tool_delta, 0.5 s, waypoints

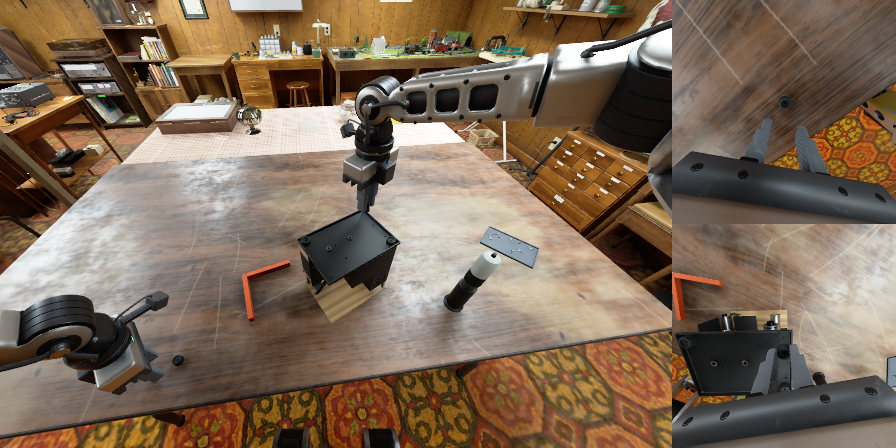R 67 328 383, 0 100 0, 71 0 71, 18. L -358 507 106, -1 100 0, 71 0 -70, 34. Base. Head 0 46. Camera 562, 0 72 70, 100 0 0

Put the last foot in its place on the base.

R505500509500500500494 L511497510500500500500 B500500500
